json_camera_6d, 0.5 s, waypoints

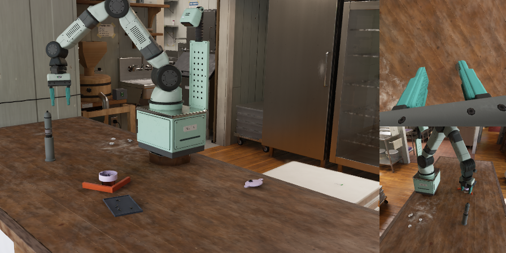R -553 -102 1828, 7 100 2, -94 7 -32, 52. Camera 597, 1 -97 -23
{"arm": {"position": [-0.553, -0.102, 1.828], "rotation": [0.325, -0.007, -0.946, -0.944, 0.066, -0.325], "gripper": 0.052}}

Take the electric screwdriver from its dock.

{"arm": {"position": [-0.620, -0.111, 1.879], "rotation": [0.185, 0.211, -0.960, -0.983, 0.024, -0.184], "gripper": 0.051}}
